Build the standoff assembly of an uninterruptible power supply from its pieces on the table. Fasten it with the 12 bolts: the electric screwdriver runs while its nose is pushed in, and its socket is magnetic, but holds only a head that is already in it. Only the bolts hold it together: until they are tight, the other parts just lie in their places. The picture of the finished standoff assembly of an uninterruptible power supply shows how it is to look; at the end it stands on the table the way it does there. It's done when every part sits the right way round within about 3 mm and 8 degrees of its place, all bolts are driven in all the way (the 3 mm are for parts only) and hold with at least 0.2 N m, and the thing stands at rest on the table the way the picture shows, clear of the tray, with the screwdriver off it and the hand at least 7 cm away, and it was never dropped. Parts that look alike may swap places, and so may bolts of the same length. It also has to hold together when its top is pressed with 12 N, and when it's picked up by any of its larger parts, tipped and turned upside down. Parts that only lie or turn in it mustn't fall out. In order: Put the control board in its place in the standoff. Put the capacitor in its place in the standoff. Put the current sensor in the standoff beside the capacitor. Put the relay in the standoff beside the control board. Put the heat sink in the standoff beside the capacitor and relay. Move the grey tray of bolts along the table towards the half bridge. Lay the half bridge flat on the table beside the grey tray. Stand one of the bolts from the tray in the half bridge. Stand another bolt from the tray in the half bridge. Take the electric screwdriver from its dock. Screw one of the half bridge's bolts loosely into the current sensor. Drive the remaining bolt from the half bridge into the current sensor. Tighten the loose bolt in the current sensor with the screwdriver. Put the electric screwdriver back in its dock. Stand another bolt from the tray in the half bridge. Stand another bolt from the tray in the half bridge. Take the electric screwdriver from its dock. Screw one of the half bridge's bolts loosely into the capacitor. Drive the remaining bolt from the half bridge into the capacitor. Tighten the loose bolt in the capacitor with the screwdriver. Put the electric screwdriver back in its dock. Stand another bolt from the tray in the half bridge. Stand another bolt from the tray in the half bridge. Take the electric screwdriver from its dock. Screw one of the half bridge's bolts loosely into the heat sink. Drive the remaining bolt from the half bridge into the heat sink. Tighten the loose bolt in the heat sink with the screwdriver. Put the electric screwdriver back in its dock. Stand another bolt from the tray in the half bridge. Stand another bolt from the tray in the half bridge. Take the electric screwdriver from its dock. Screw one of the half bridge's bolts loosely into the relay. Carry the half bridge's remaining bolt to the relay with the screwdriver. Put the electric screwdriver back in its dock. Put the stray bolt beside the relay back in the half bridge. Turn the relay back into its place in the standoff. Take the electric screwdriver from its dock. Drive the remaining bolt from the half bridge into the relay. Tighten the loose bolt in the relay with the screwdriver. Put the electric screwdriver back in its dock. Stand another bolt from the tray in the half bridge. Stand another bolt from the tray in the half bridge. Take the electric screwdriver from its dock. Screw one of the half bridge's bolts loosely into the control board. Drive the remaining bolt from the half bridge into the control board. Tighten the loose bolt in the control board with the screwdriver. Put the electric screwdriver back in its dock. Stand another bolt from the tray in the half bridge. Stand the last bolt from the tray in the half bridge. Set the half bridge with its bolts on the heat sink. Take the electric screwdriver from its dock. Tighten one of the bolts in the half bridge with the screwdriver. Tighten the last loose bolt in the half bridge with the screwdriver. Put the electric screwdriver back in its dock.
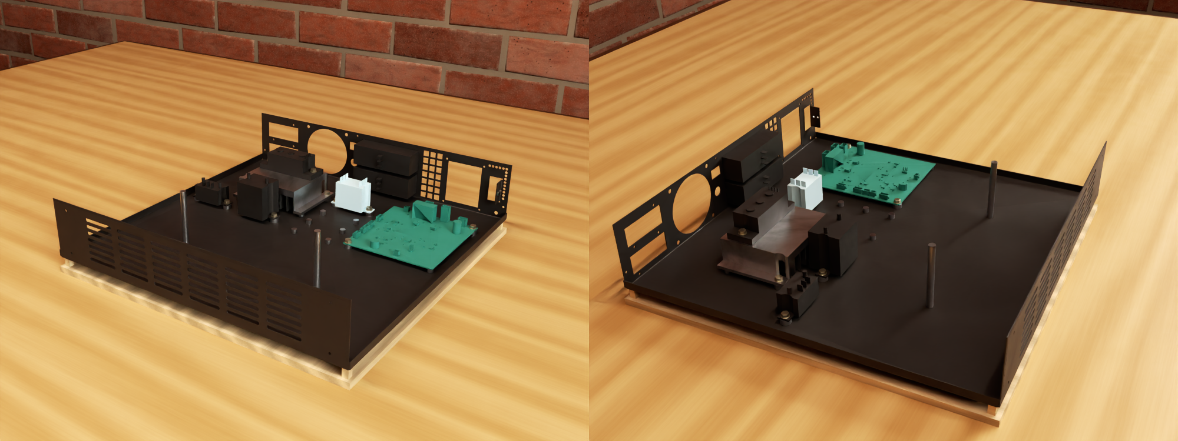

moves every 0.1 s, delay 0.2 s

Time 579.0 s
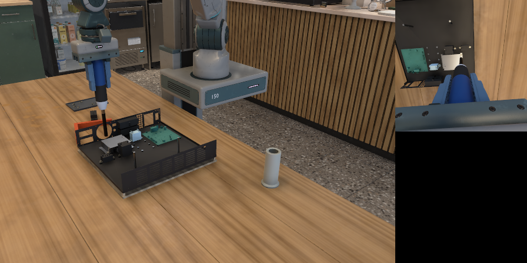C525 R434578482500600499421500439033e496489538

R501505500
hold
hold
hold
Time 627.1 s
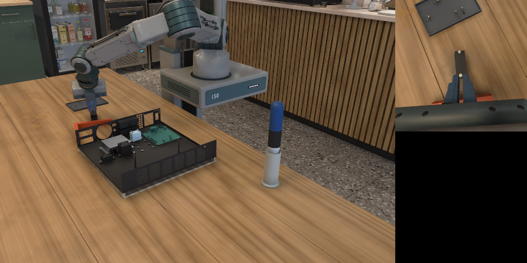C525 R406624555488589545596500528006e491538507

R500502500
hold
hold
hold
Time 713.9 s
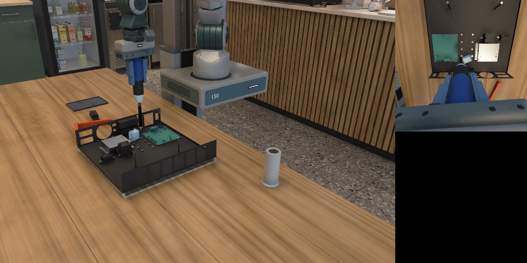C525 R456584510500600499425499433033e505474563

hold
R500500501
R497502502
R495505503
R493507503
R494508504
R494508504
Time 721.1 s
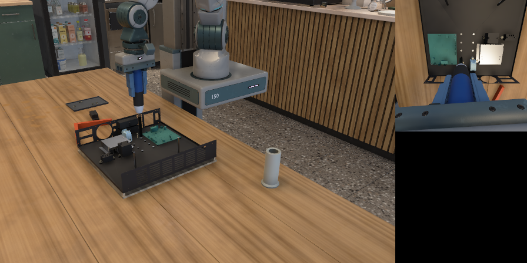C525 R455593510500600499425499433033e503476557

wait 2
R500497500
R499493500
R499485499
R500477499
R502472499
R502471499
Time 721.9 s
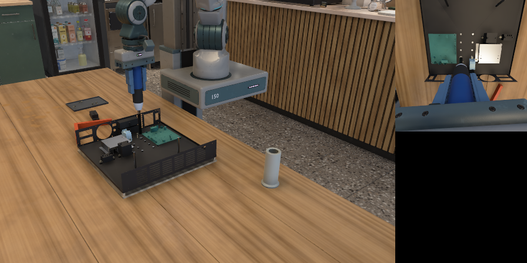C525 R455589510500600499425499433033e504476559

R507473496
R514477491
R525483484
R535488478
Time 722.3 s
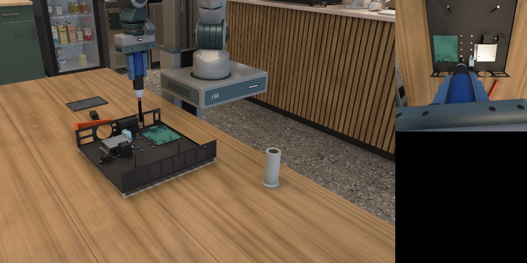C525 R457578509500600499425499433033e506473565

R542491474
R547493472
R550494470
R550495469
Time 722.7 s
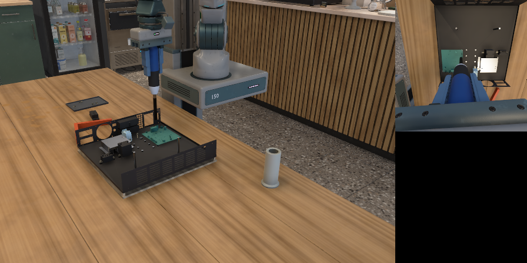C525 R471573500500600499425499433033e510472567

R549495469
R548496470
R548496471
R548496471
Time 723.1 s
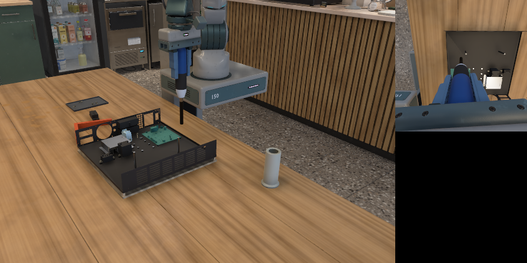C525 R489572489500600499425499433033e515473563

R547495470e519509481
R547495469
R547495469
R548495469
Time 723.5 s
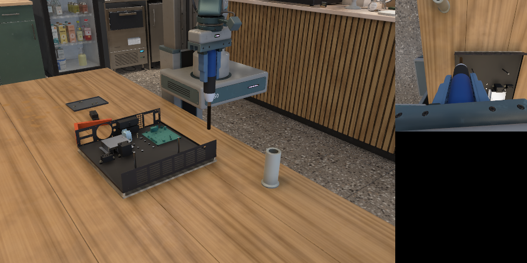C525 R511570475500600499425500433033e522476556

R548495469
R548496469
R547497470
R547496470
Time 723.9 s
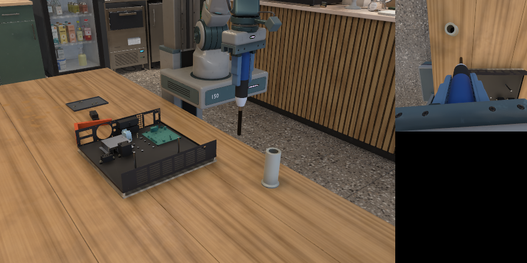C525 R528569464500600499425500433033e530482548

R540498476
R526503484
R511506493
hold
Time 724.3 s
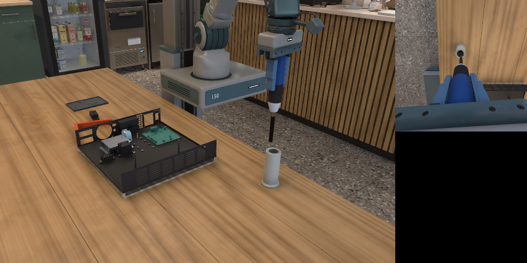C525 R549568451500600499425500433033e537490538

hold
hold
hold
hold
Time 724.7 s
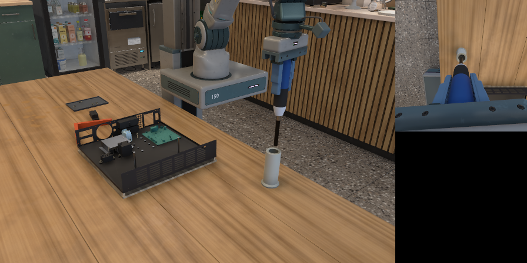C525 R550570450501600499425500433033e539492536

R500499500
R500500500
R499504500
R499509501
R498517502
R498524502
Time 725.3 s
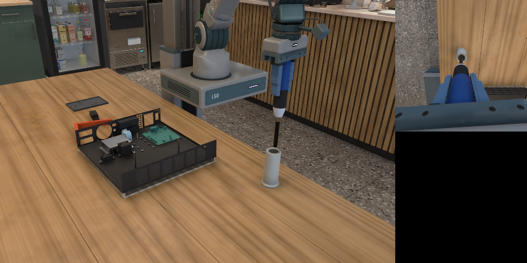C525 R550571450501600499425500433033e539492536

R498531502
R498533501
R499532501
R499528500
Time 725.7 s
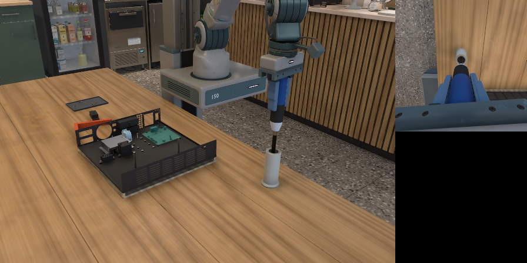C525 R549582451501600499425500433033e539494534

R500521500
R500515501
R500510500
R500508500
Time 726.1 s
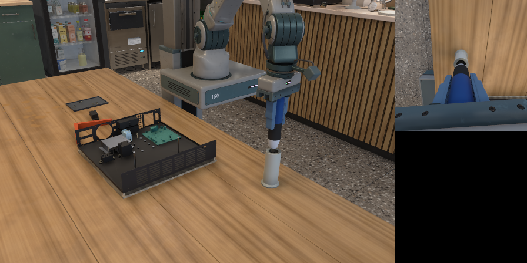C525 R549593451501600499425500433033e540497531

R500506500
R500505500
R500503501
R500503501
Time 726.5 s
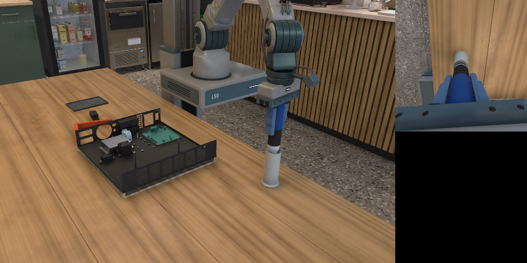C525 R549596451501600499425500433033e541499530

hold
hold
hold
hold
hold
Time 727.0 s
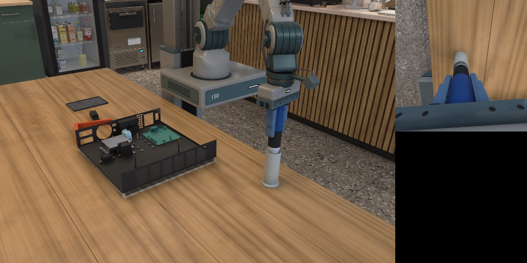C525 R549597450501600498425499433033e541499530

R499501501501500500516
hold
hold
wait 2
R500497501
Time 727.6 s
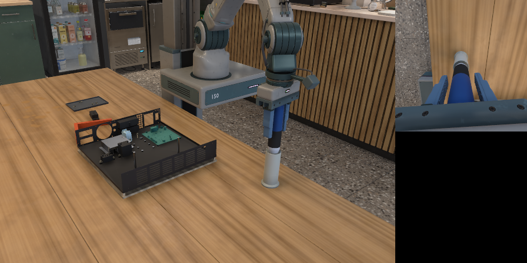C525 R549597451501600499425500433049e541499529

R500492500
R500482500
R499475500
R500470500
R501469499
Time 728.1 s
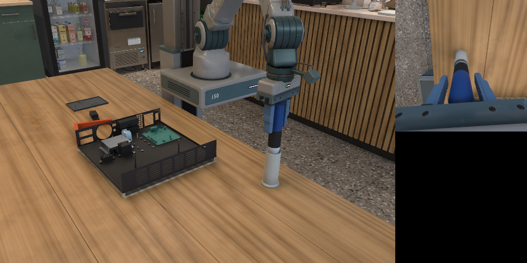C525 R549593451501600499425500433049e540498530

R501470500
R500471500
R499471501
R497474502500502500503
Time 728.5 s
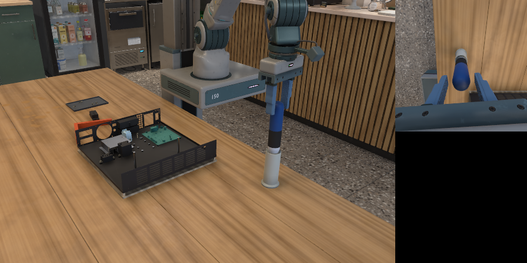C525 R549580451501600499425500433049e539494534

R490482505500505500500
R482492510501509500495e498491510
R472502516501513500500
R465510521500517500497
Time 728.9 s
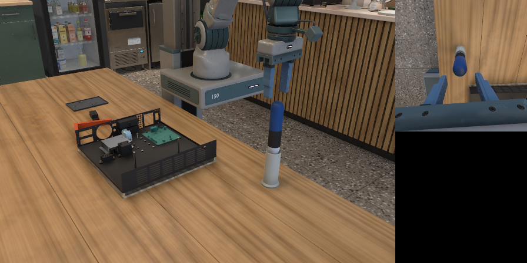C525 R547571452501600499422500437052e537491537

R458517524500520500500
R455520525500522500500
R455521526500522501500
R455520526500522501497
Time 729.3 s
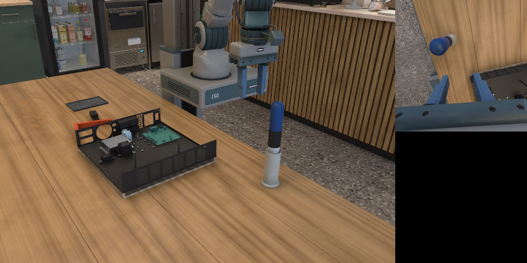C525 R532576461501600499409500458045e534486542

R455521526500522500500
R454521525500522500500
R455521525501522500500
R456520526501522500497
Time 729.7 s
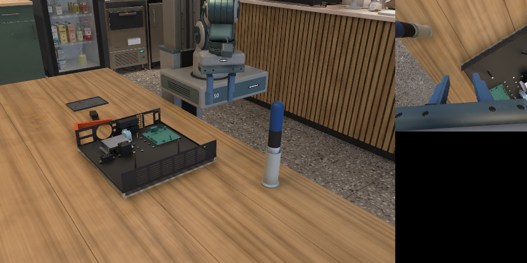C525 R513585471500600498401500488042e530482546

R456520527500522500500
R455520528500522500500
R455520528500522500500
R455520527500522501497
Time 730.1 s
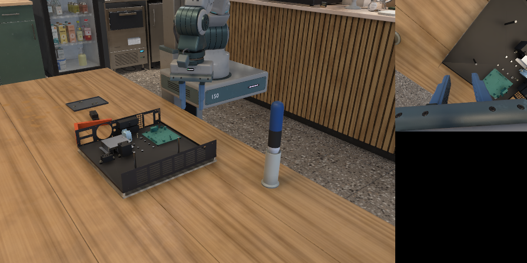C525 R495593482500600499402500520039e524481546

R456520526500522501507
R456520525500522500500
R455521525500522500500
R455520525500522500497
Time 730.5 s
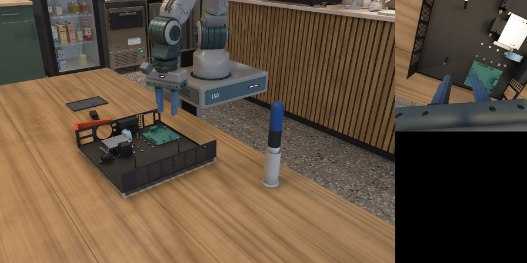C525 R477602493499600499413500549036e518482544

R455520526500522500500
R457519525500520500500
R469518519500514500500e483512488
R483515510500508501500
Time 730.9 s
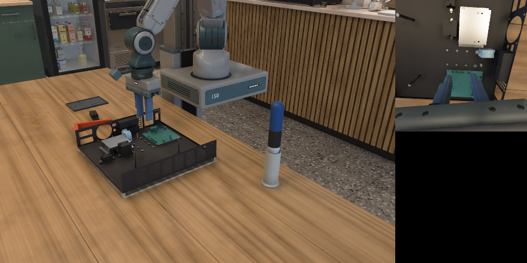C525 R458610504500600499432501574033e509486539

R494509503
hold
hold
hold
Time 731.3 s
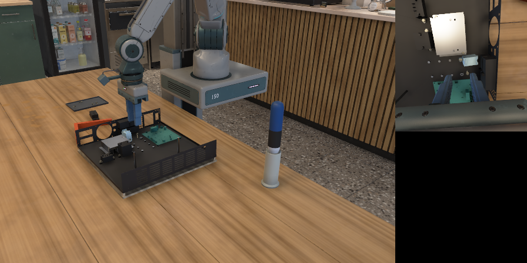C525 R451615508499600499441500580033e503490535

hold
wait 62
R500500500500501500503
R500500500500504500500
R500501500500509501496
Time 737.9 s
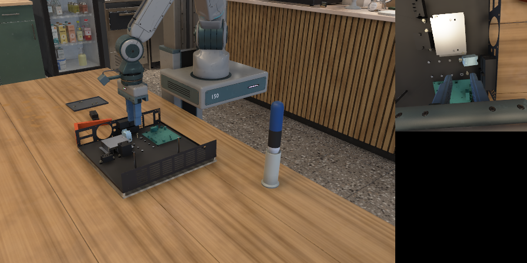C525 R452615508499600499440500580033e503490535

R500502501499517502500
R501503501498524504500
R501504501498529505500
R501504501498531505495
